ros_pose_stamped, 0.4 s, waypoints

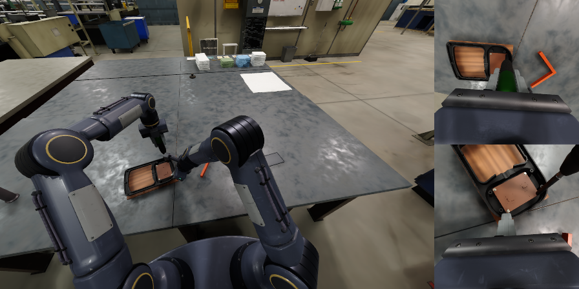R 488 139 43, 24 51 -82, 97 -21 15, 0. L 586 185 178, 0 -1 -100, 24 -97 1, 30. Base. Head -9 46. Camera 51 -12 685, 69 -11 -72, -16 -99 0
right_pose: {position: {x: 0.4876, y: 0.1393, z: 0.0431}, orientation: {x: -0.730, y: -0.616, z: -0.270, w: 0.124}}
right_gripper: {position: 0.0000}
left_pose: {position: {x: 0.5860, y: 0.1846, z: 0.1782}, orientation: {x: 0.992, y: 0.123, z: 0.000, w: 0.006}}
left_gripper: {position: 0.0300}
base: {forward: 0.0000, left: 0.0000, turn_left: 0.000}
head: {pan: -0.159, tilt: 0.803}

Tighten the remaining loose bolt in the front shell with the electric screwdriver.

right_pose: {position: {x: 0.4880, y: 0.1387, z: 0.0397}, orientation: {x: -0.730, y: -0.617, z: -0.267, w: 0.123}}
left_pose: {position: {x: 0.5860, y: 0.1846, z: 0.1702}, orientation: {x: 0.992, y: 0.124, z: -0.005, w: -0.001}}
left_gripper: {position: 0.0003}
base: {forward: -0.0001, left: -0.0007, turn_left: 0.000}
head: {pan: -0.150, tilt: 0.803}
